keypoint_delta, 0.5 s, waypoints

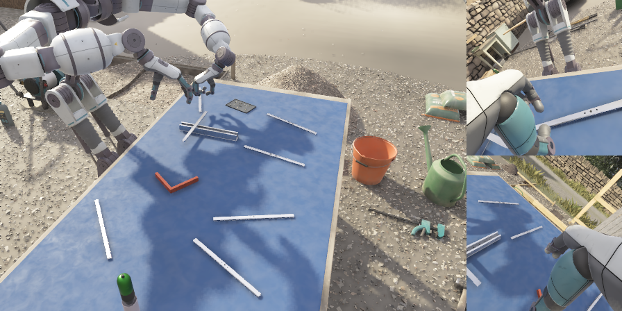R -234 644 1260, 0 100 0, 100 0 -5, 119, tips 21 -14 152, 30 130 154, 6 130 154. L -152 902 1782, -2 100 -2, 95 3 32, 14, tips 24 -33 133, 26 -82 135, 9 -54 93. Base. Camera 968, 1 59 81, 100 -2 0

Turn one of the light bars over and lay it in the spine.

R500500500t500500500i500500500m500500500 L493509567487499495511500513t501491497i502510497m500501496 B500500500
